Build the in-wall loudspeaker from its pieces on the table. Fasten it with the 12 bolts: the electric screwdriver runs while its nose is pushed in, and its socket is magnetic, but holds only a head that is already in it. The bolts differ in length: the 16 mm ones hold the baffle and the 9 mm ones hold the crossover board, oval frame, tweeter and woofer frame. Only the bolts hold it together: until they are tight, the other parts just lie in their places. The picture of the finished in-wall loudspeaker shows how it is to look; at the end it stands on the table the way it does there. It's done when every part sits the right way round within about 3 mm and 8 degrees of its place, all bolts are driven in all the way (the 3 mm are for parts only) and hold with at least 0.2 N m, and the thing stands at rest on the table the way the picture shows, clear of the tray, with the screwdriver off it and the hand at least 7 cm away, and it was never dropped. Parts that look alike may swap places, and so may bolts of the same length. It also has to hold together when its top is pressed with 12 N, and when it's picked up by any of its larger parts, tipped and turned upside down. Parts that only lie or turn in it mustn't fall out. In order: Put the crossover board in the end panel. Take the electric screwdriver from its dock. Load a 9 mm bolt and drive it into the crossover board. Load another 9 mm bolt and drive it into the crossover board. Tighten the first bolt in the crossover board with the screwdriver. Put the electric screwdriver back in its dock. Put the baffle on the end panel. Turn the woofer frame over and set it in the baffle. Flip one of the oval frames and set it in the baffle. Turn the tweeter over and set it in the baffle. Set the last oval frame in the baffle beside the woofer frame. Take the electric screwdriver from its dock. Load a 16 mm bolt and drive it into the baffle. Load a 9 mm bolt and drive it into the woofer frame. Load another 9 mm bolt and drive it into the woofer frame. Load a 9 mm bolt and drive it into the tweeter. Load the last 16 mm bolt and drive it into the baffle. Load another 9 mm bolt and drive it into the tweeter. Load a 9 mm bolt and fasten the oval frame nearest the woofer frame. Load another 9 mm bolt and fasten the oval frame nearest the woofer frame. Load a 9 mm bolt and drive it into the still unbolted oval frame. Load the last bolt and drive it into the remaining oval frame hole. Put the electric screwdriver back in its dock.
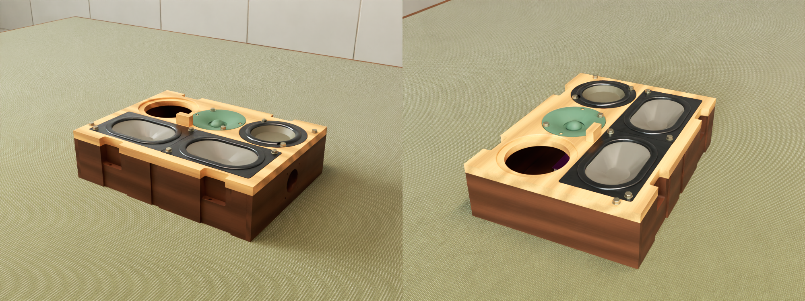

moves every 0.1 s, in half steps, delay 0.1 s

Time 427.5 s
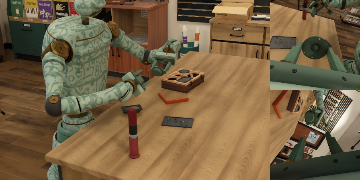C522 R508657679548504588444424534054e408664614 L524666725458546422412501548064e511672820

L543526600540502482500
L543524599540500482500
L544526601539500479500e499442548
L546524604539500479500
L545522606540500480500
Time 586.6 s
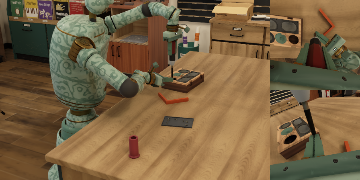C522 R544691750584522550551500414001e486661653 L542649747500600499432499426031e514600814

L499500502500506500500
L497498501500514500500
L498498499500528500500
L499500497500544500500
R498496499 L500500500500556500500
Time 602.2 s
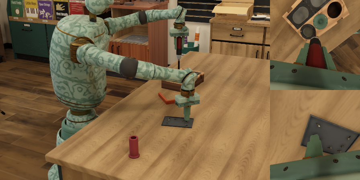C522 R555711665504600499406504466000e488633643 L558660812499600499400499496031e505620857

R498510499498500499500 L498498499e503508499
R500508500 L498498499
R502506501
R506504502 L498498499
R508504503
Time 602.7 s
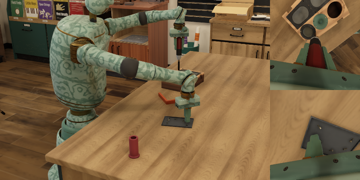C522 R556713665505600499406504466000e489634644 L557661812499600499400499496031e505622857

R509504503 L498500499
R508500503 L500500500
R502494501500500500514 L500500500
R497486503502500501507 L498498499
R492478510506500502508
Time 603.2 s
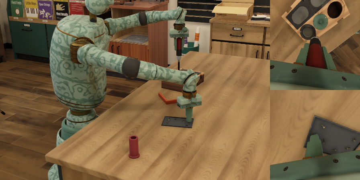C522 R557712666504600499406504466000e490633645 L557662811499600499400499496031e505622857

R491478514506500502500
R491480514506500502500
R493486508506500502500
hold
hold
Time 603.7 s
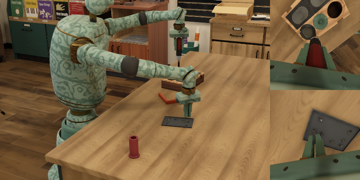C522 R556708668503600504406504466006e489632644 L557662812499600499400499496031e505622857

R498498499
hold
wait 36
R498498499500520500500
R496498499497552501500
R496498499496572501500e499482502
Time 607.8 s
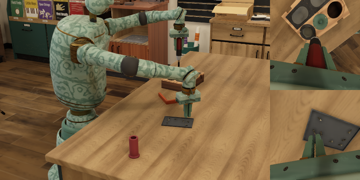C522 R556708668503600504404504471006e489632644 L557662812499600499400499496031e505622857

R496498499496578501500
R494498498497578501500
R495498496497578501500
R497498497497578501500e503482503
R495498496497578501500
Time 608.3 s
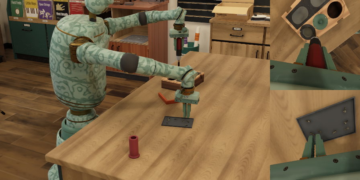C522 R557708666502600498412503547006e489627644 L557662811499600499400499496031e505622857

R495496496497578501500
R495498496497578501500
R496498499498578499500
R496498499498578499500
R495498496498578499500
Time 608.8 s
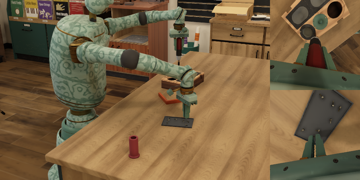C522 R556708664499600496459503591006e489624645 L557662811499600499400499496031e505622857

R494498498498578499500e497500495
R494498498499578497500
R495500496497578497500
R495496496497578497500e496500499
R494498498499578497500
